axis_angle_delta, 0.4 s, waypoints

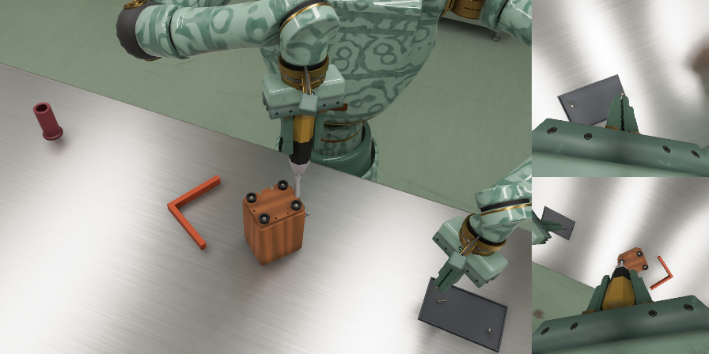R 500 -55 324, 12 5 -99, 39 -92 0, 33. L 577 223 78, 15 -20 -97, -77 -64 1, 2. Base. Camera 1066 -32 933, -62 -9 -78, -14 99 0

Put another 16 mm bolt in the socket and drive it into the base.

right position: -1.1 0.8 0.4; rotation: 0.75 -0.57 0.34 0.1; gripper: 0.0
left position: -6.8 -7.8 4.6; rotation: -0.79 -0.60 -0.08 26.6; gripper: 0.0
base: 0.0 0.0 0.0
